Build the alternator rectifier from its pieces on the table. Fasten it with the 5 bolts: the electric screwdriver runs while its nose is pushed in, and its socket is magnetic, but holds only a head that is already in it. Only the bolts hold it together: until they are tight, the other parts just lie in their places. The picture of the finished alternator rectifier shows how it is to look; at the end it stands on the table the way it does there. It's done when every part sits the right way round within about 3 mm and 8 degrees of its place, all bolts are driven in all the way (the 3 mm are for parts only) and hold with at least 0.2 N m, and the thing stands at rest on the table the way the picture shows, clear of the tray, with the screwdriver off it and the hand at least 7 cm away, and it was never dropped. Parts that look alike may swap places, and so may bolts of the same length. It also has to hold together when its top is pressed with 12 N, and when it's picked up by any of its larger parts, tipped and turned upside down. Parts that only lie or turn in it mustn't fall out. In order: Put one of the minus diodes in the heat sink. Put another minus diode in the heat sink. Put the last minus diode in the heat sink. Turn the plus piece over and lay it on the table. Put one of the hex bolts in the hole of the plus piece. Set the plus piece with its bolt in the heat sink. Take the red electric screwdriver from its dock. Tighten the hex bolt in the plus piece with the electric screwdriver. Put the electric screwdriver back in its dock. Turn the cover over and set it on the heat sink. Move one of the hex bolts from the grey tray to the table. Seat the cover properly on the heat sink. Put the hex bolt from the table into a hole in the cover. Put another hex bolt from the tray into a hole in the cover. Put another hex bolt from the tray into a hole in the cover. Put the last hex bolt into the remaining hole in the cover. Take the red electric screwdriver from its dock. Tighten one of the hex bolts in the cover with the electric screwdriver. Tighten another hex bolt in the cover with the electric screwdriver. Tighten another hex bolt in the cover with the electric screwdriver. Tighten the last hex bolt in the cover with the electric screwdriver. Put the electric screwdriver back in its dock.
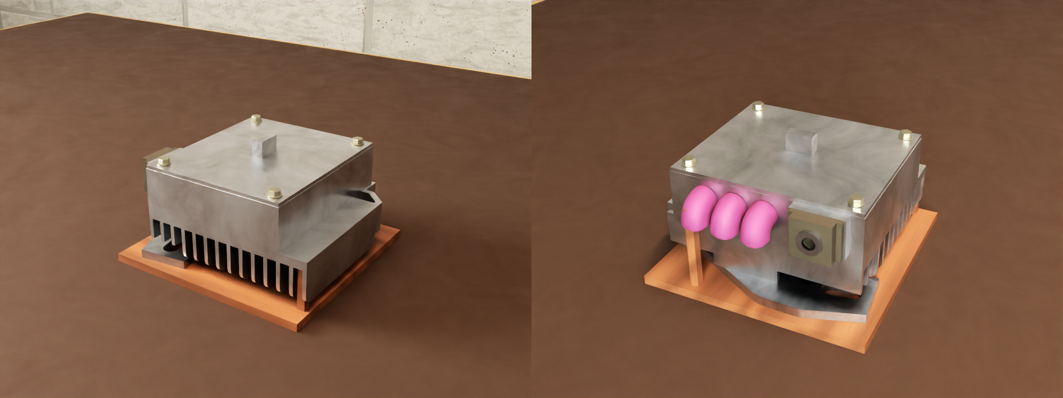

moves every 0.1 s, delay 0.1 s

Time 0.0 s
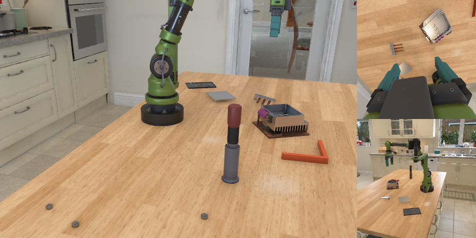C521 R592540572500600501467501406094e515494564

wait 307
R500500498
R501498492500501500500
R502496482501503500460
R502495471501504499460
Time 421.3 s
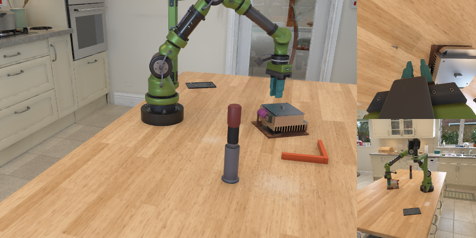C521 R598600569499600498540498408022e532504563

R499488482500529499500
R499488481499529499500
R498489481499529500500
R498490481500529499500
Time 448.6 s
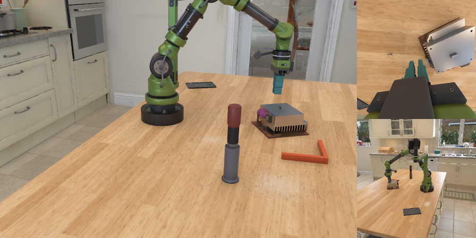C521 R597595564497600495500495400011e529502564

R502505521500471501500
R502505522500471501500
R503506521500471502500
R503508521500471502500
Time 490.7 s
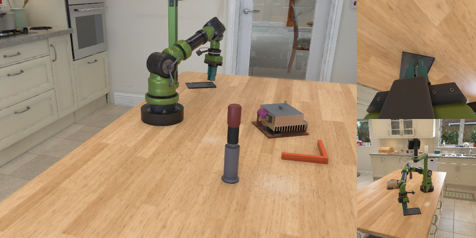C521 R545613684492600495552500414011e539538612

R487509493
R490509495
R495508497
R498507499
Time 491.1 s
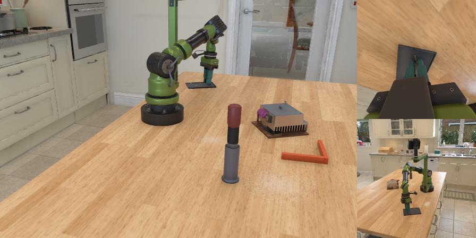C521 R539617681492600495552500414011e540537610

R500506500
hold
hold
hold
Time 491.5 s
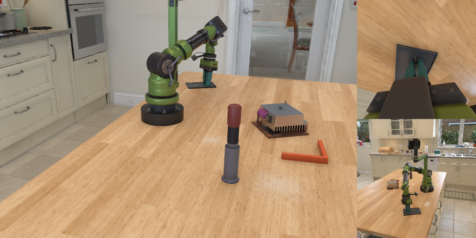C521 R539619681492600495552500414011e540538610

hold
hold
hold
hold
hold
R501501500500500500489
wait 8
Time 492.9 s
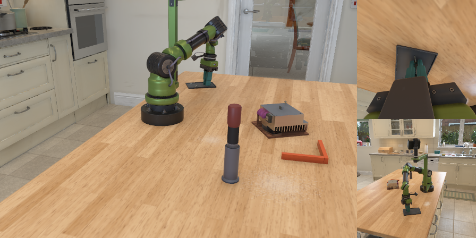C521 R539619681492600495552500414008e540538610

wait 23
R500500500
R500497500
R500491497500501500500
R501484493500502501500e504492490
R503480484499504503500
R506479472498507505500
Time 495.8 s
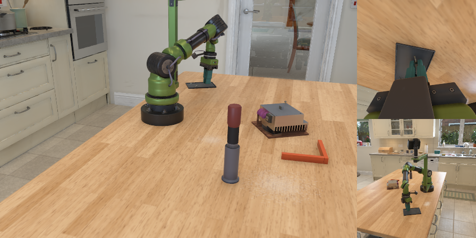C521 R539615679491600496550500414008e541536608

R508479463498509507500
R508480456498511508500
R508481452498513509500
R509481451498515510500e510485450
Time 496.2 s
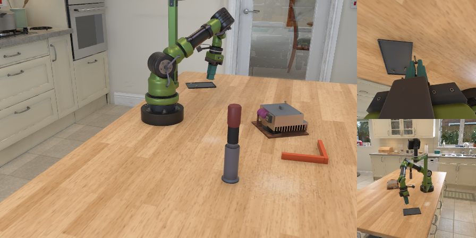C521 R542606664482598495539503408008e545527593

R510482451499516510500
R510483451499516510500
R510483452500517511500
R510484451500518511500e496492447
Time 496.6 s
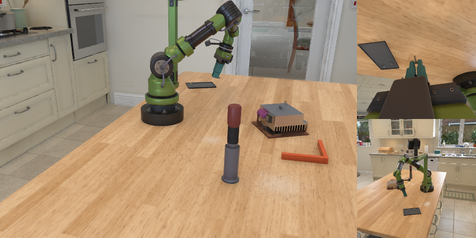C521 R546599643468595500516506401008e548521571

R510485452501518511500
R511486455502519511500
R513487457502520511500
R515488458503520510500e486501456
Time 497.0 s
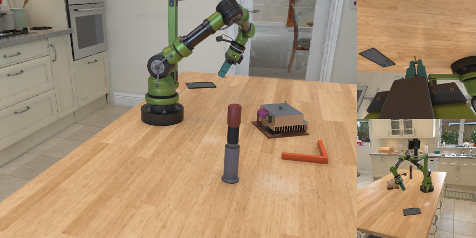C521 R550592623455588513487508401008e544517549

R516489459503519510500
R516490461504519510500
R515491463504519510500
R516492465505520509500
